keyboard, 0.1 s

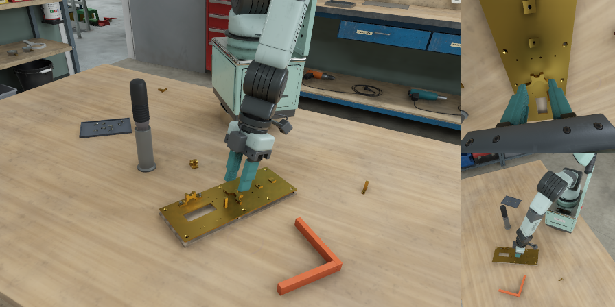R 34 447 603, -20 97 -17, 64 0 -76, 35. Camera 506, 2 53 85, 100 -4 0

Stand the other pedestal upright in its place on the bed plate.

> d1 k2 j3
